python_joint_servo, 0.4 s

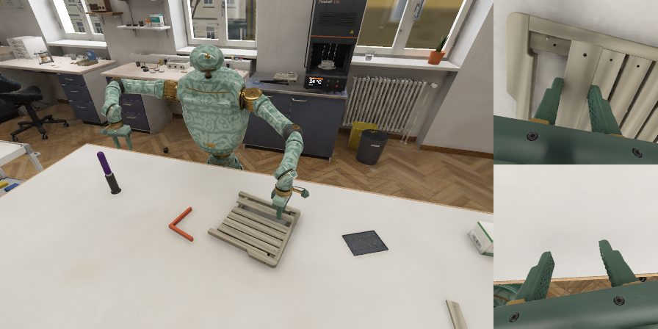R joints 132 80 -126 120 -119 99 -2, 412 -390 151, 0 0 -100, 17 -98 0, 58. L joints 76 56 -63 61 108 -106 -65, 566 502 66, 0 1 -100, 98 -20 0, 33. Torso joints 251. Base. Camera 1274 558 823, -78 -23 -58, -29 96 0
right.servo_j([2.307, 1.392, -2.192, 2.088, -2.070, 1.736, -0.042])
right.gripper.move(0.058)
left.servo_j([1.318, 0.969, -1.093, 1.067, 1.887, -1.852, -1.137])
left.gripper.move(0.033)
torso.move(0.251)
base.move(0.000, 0.000, 0.000)

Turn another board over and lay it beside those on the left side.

left.servo_j([1.292, 0.966, -1.093, 1.076, 1.870, -1.818, -1.140])
left.gripper.move(0.000)
